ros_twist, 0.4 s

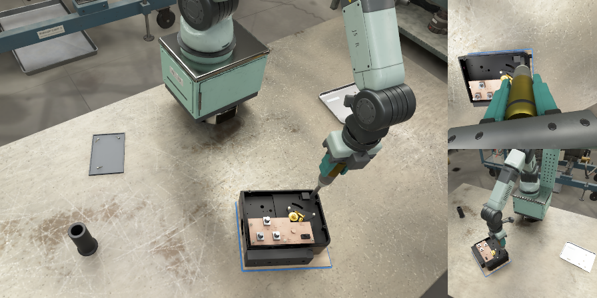R 488 -7 222, -9 4 -99, 42 91 0, 34. Camera 662 -489 829, -46 40 -80, 57 82 8

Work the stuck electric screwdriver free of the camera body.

twist: {linear: {x: 0.000, y: 0.000, z: 0.000}, angular: {x: 0.00, y: 0.00, z: 0.00}}
gripper: {position: 0.000}
